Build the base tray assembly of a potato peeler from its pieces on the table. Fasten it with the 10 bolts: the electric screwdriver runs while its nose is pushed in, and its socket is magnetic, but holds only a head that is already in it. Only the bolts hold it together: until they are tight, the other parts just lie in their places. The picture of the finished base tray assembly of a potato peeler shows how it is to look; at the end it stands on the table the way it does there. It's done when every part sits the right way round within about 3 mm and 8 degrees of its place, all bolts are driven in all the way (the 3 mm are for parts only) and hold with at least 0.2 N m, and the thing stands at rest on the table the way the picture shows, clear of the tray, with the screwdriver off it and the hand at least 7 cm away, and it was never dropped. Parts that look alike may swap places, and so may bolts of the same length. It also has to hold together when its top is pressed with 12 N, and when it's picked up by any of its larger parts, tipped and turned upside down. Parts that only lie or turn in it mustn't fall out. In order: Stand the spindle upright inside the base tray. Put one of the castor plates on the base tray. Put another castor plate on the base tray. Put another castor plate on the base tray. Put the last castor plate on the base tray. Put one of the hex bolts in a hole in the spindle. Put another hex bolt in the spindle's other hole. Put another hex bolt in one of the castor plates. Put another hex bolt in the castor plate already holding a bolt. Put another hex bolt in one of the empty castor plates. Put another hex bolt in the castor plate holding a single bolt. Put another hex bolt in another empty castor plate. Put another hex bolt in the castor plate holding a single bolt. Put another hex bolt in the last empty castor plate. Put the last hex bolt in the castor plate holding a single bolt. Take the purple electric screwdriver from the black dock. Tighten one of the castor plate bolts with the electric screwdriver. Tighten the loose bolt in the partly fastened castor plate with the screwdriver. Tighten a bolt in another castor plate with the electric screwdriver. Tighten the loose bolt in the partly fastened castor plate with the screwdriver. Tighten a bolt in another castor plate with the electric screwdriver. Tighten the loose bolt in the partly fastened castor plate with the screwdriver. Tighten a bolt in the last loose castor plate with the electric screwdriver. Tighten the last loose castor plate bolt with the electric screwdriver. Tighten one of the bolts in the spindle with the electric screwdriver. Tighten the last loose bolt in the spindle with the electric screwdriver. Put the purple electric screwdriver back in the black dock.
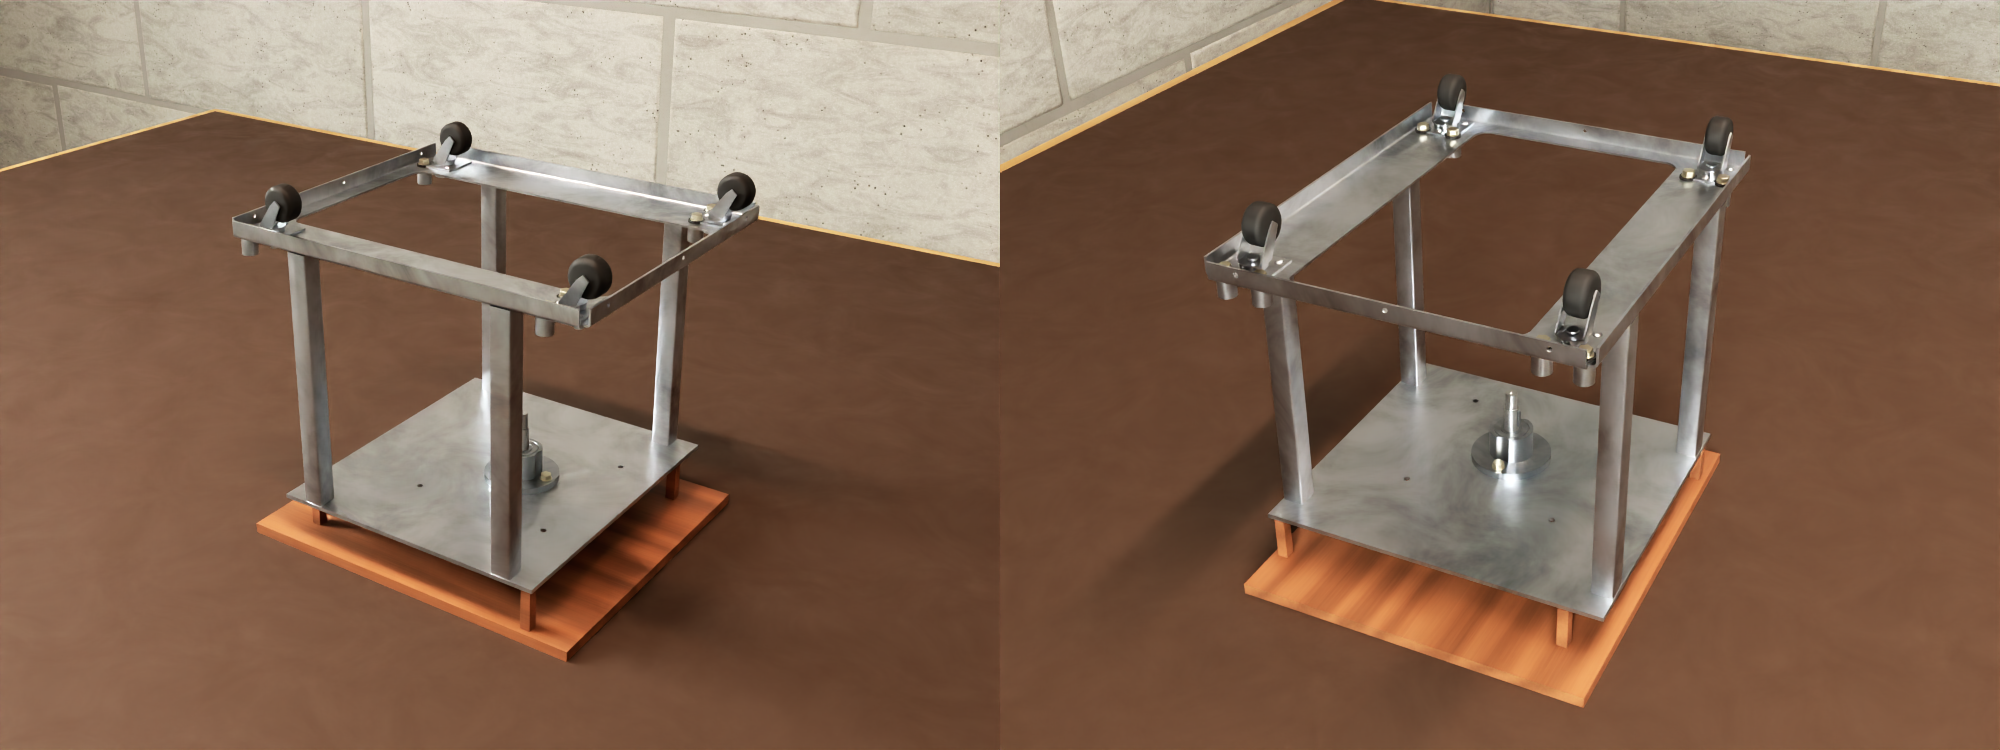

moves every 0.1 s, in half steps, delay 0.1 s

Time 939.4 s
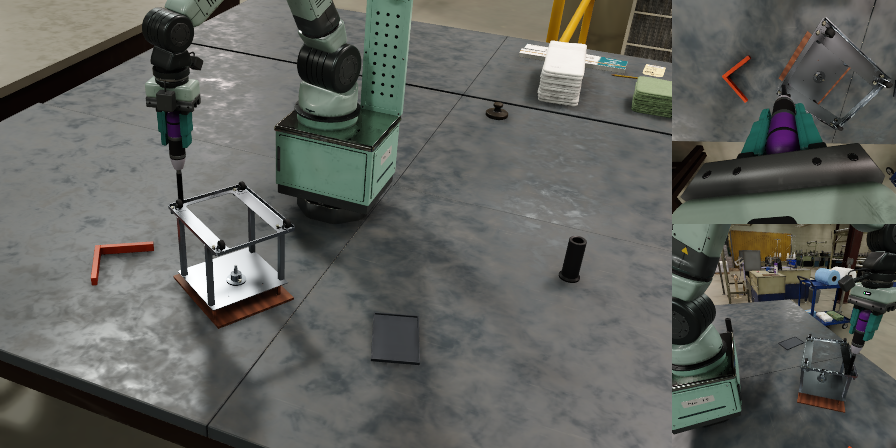C532 R426676605500600500598500481033e476581659

hold
hold
R501502502
hold
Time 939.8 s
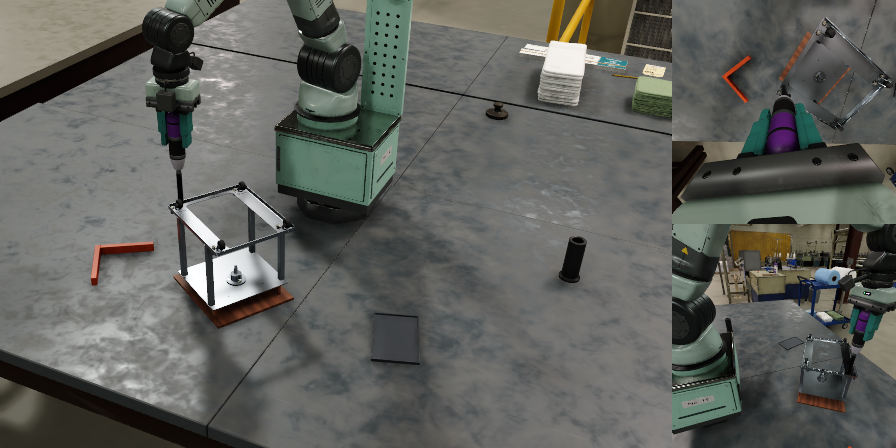C532 R426676605500600500598500481033e476581659

R500500500
hold
hold
R500500500
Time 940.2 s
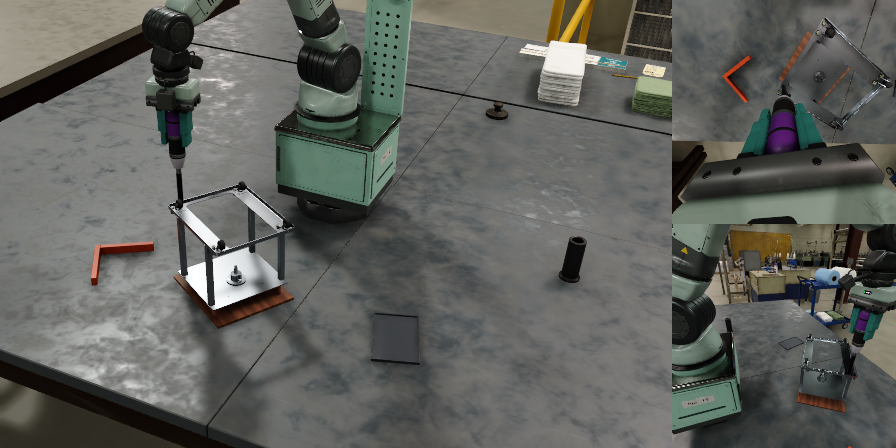C532 R426675605500600500598500481033e476581659

hold
R498498501
R497498500
hold
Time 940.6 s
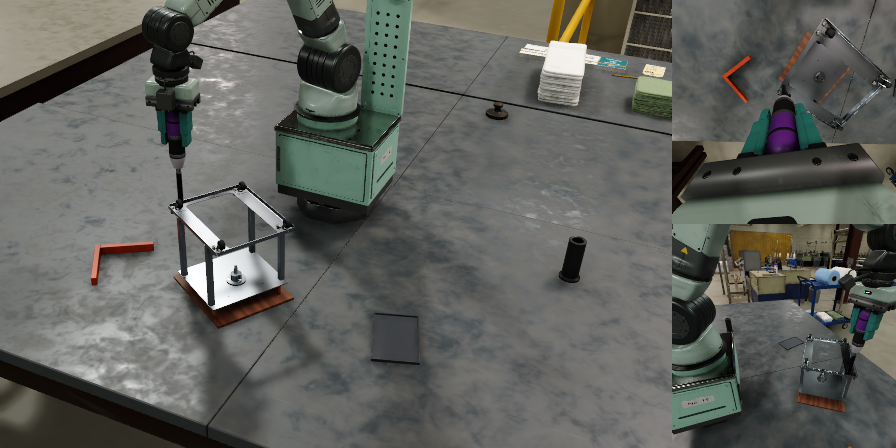C532 R426675605500600500598500481033e476581659

R497498500
hold
hold
hold
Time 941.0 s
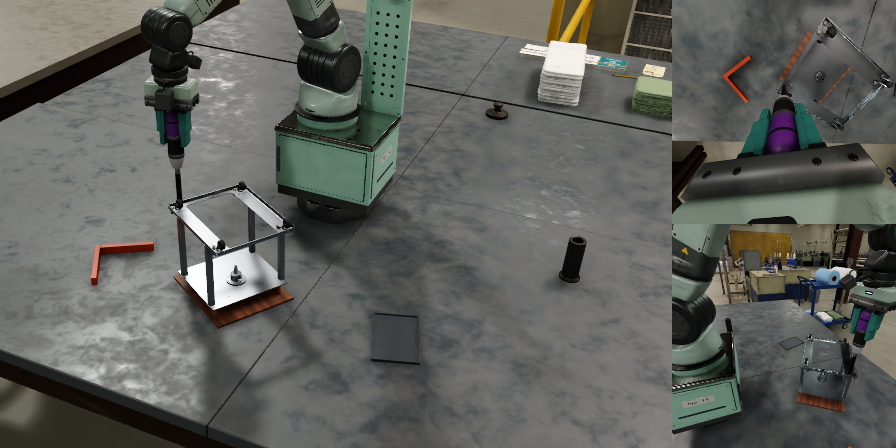C532 R426675605500600500598500481033e475581659

R500500500
hold
hold
hold
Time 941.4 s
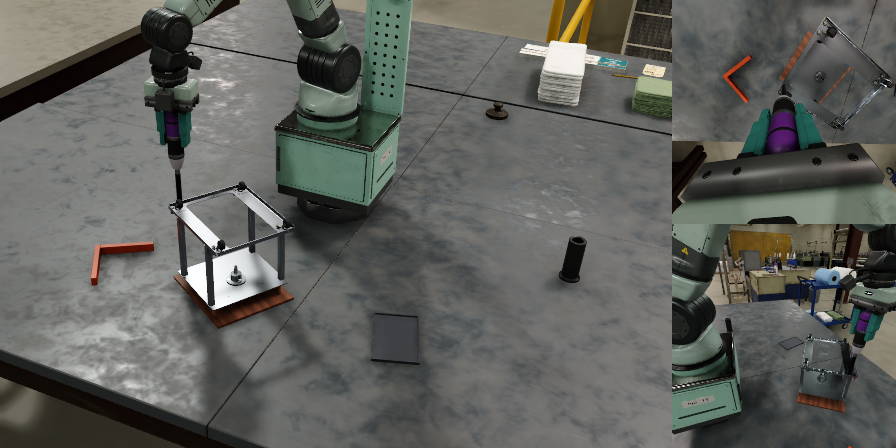C532 R426675605500600500598500481033e475581659

hold
hold
hold
hold
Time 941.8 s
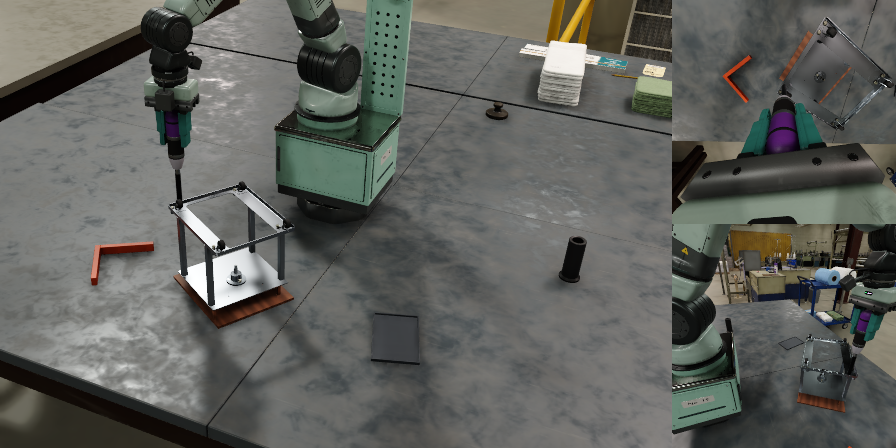C532 R426675605500600500598500481033e475581659

hold
hold
R500502500
R500506500
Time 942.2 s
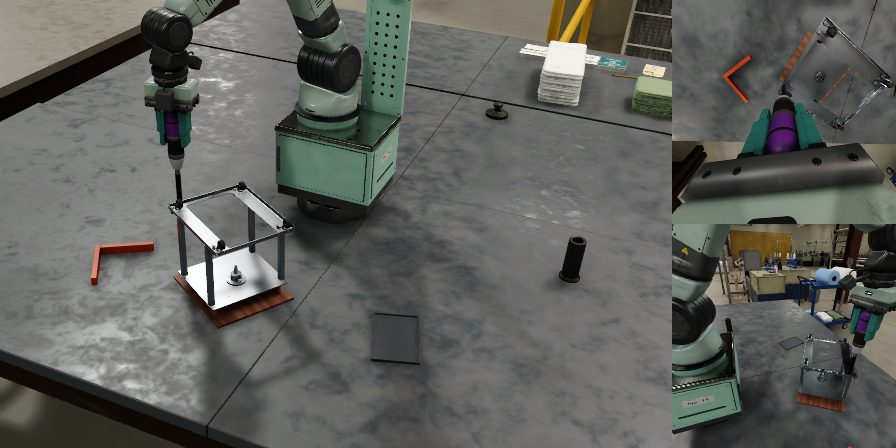C532 R426675605500600500598500481033e475581659

R500510500
hold
hold
hold
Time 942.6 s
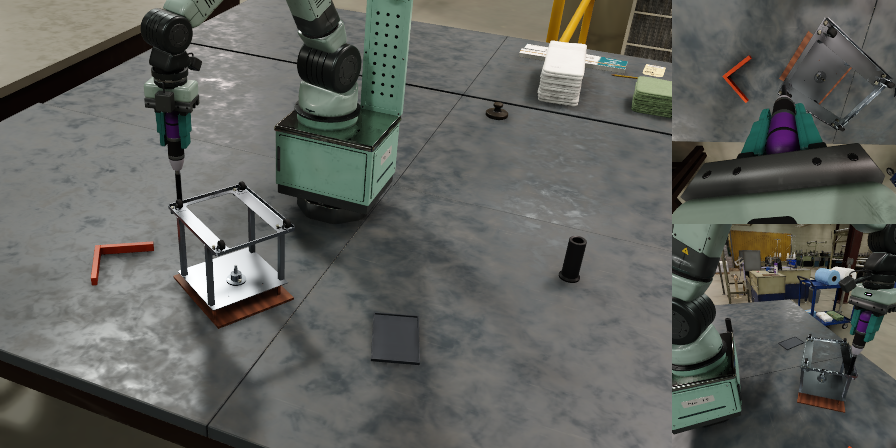C532 R426676605500600500598500481033e475581658

R502508499
hold
R500508500
R500508500
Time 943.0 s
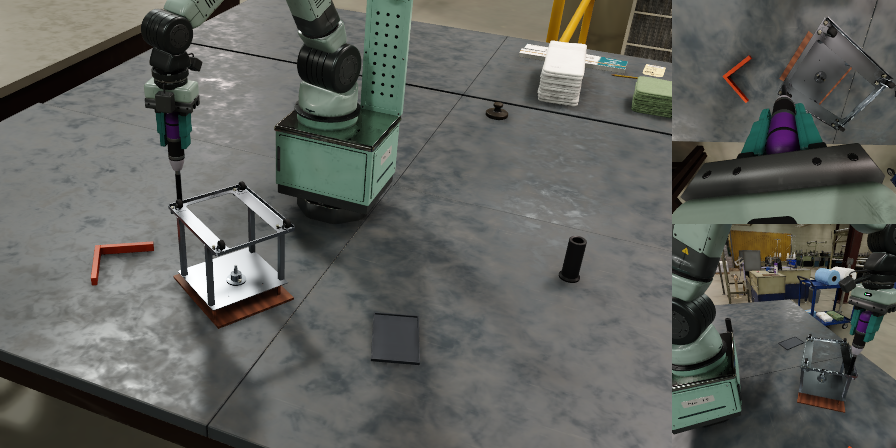C532 R426676605500600500598500481033e475581658

hold
hold
hold
hold
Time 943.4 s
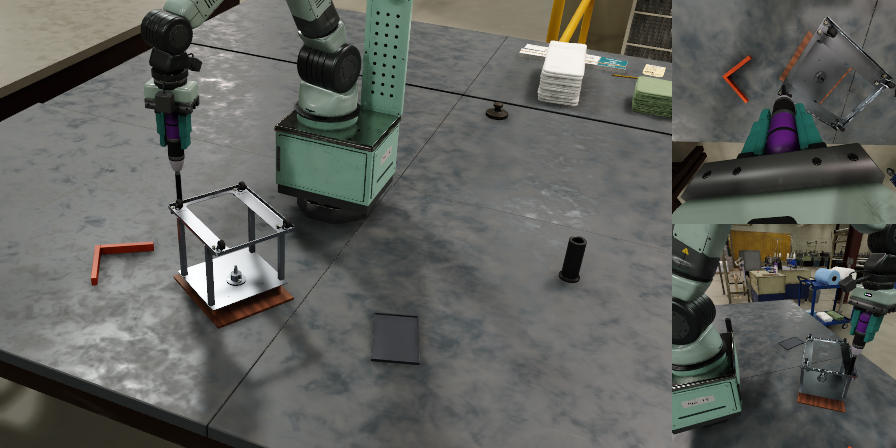C532 R426676605500600500598500481033e475581658

hold
hold
hold
R500508500
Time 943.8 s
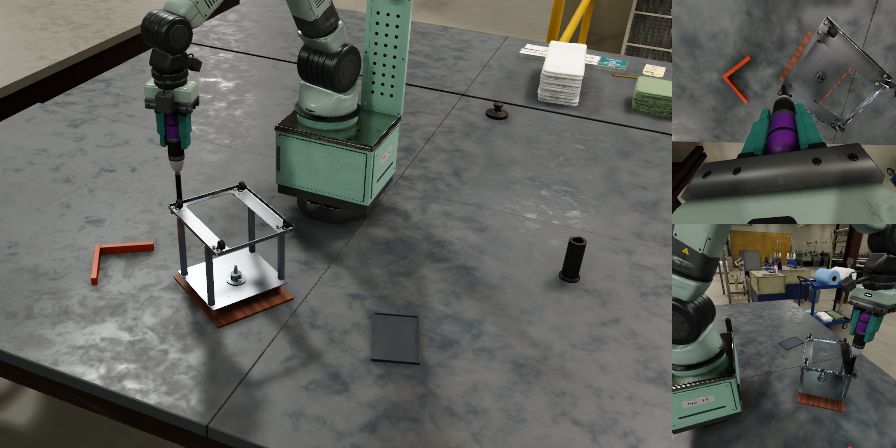C532 R426676605500600500598500481033e475581658

hold
hold
R500508500
hold
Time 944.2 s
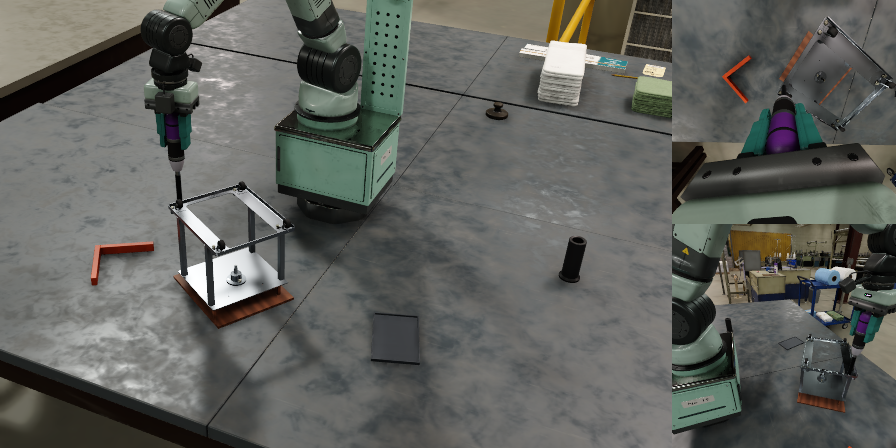C532 R426677605500600500598500481033e475581658

R500508500
hold
R502508499
hold
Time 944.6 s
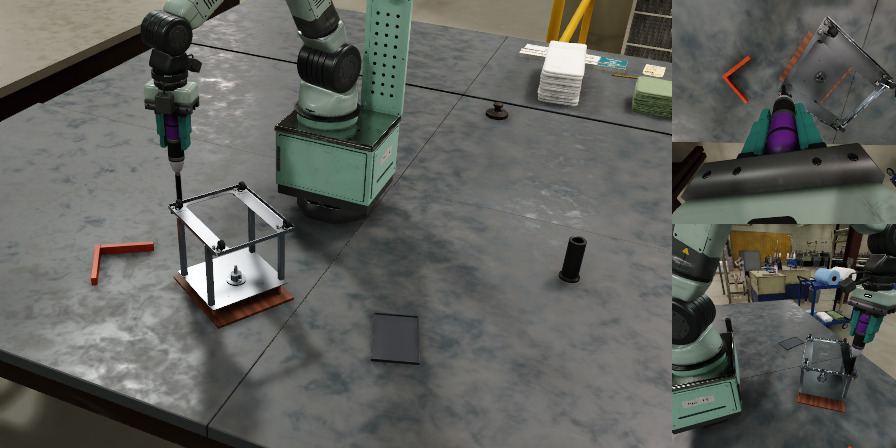C532 R426677605500600500598500481033e475581658

R500510500
hold
R500508500
hold
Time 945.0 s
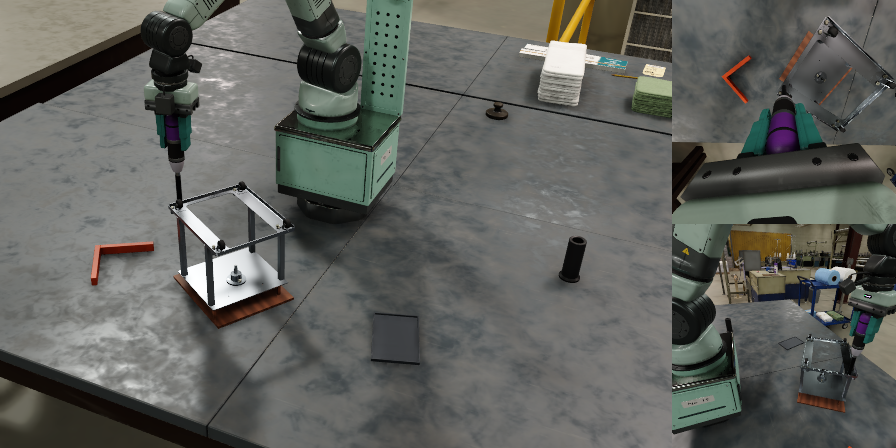C532 R426677605500600500598500481033e475581658

hold
R500508500
hold
R500510500
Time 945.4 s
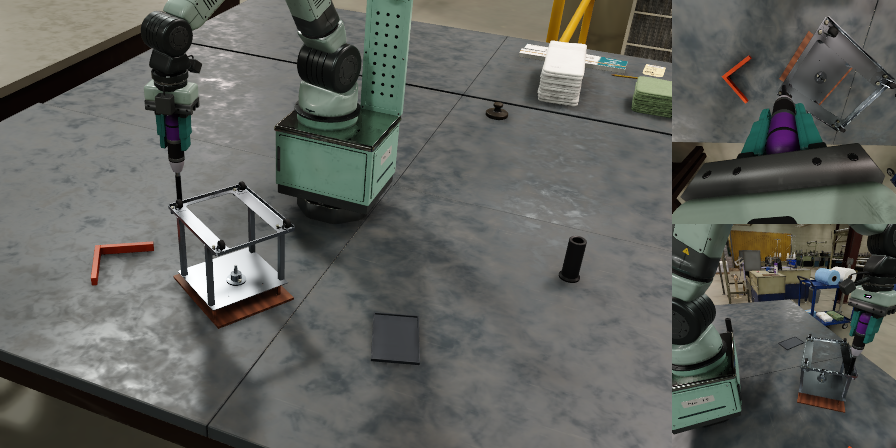C532 R426677605500600500598500481033e475581658

hold
R500508500
hold
hold
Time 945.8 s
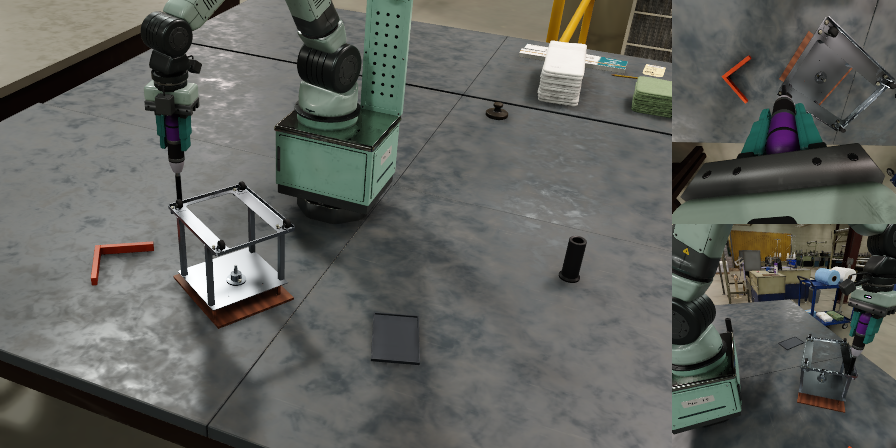C532 R426677605500600500598500481033e475581658

hold
R500510500
hold
R500508500
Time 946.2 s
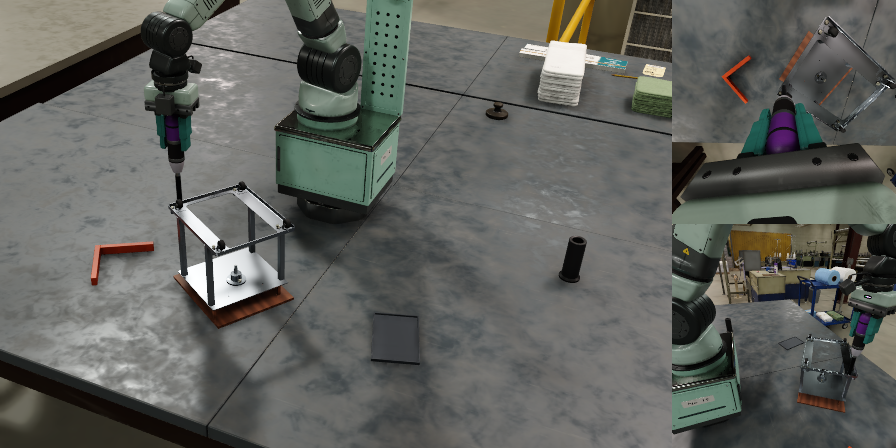C532 R426677605500600500598500481033e475581658

hold
hold
hold
hold
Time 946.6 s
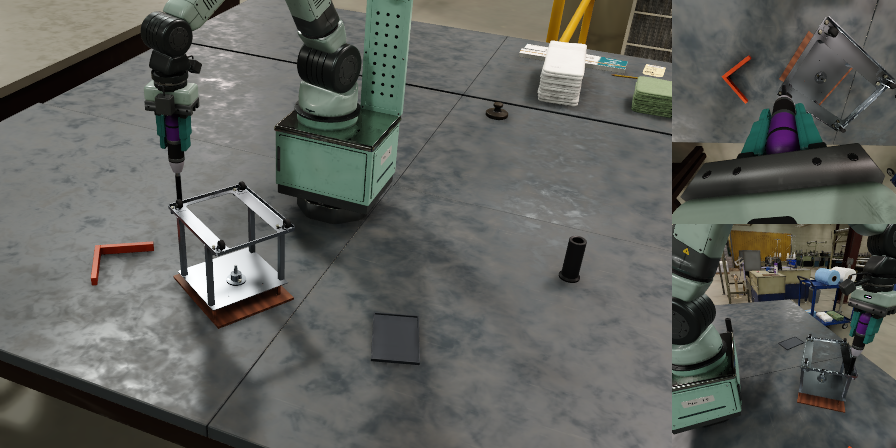C532 R426677605500600500598500481033e475581658

hold
Re492502503
hold
hold
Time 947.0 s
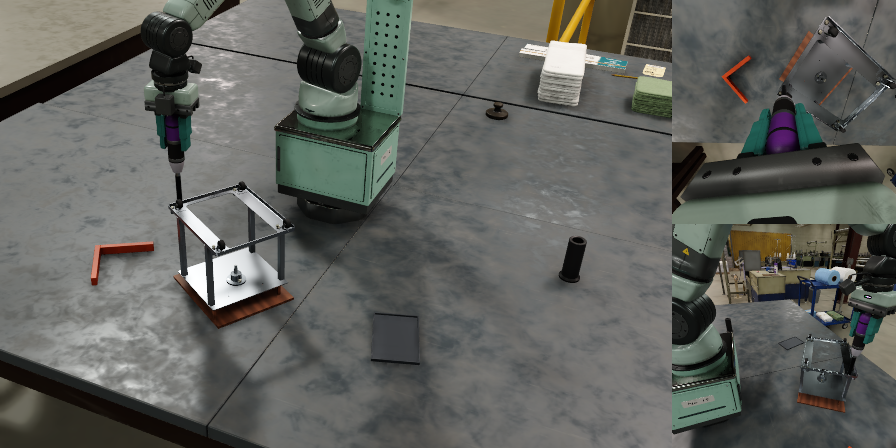C532 R426677605500600500598500481033e474581658

hold
hold
hold
hold
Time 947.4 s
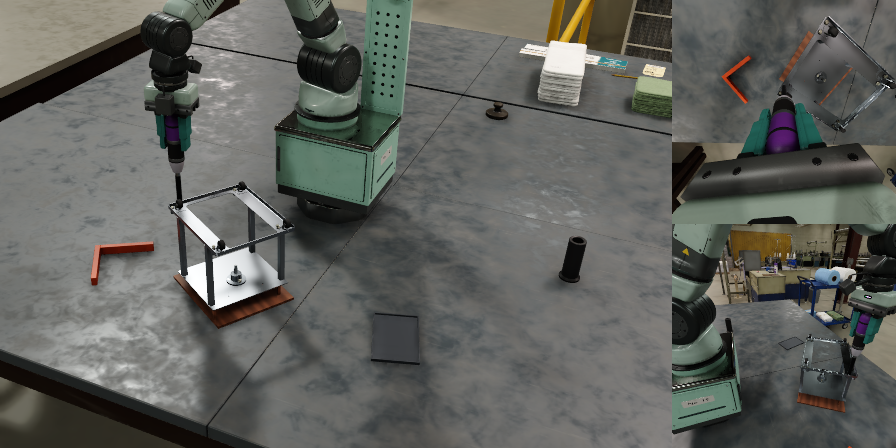C532 R426677605500600500598500481033e474581658

hold
hold
hold
hold
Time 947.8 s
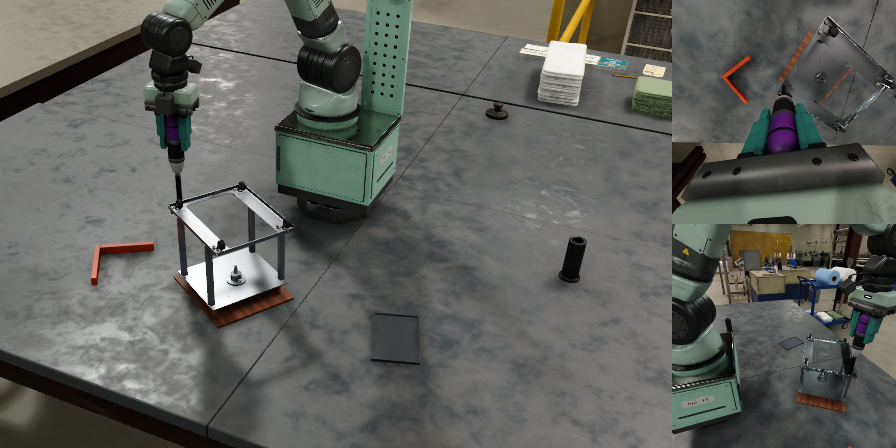C532 R426677605500600500598500481033e474581658

hold
hold
hold
hold
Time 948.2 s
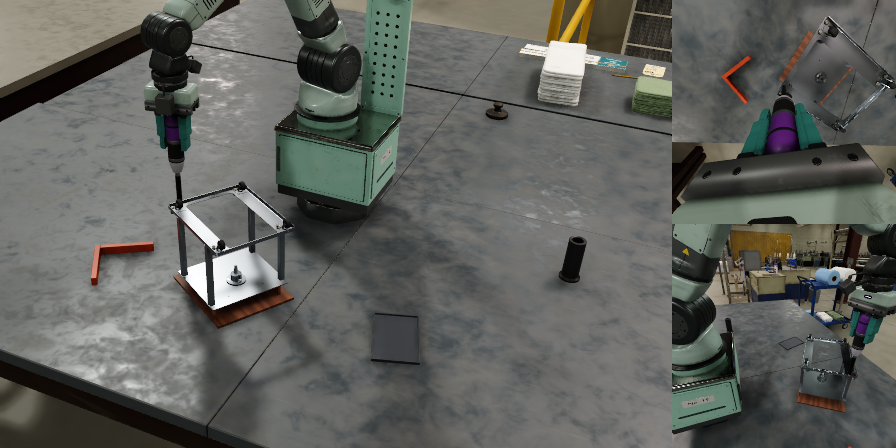C532 R426677605500600500598500481033e474581658

hold
hold
hold
hold
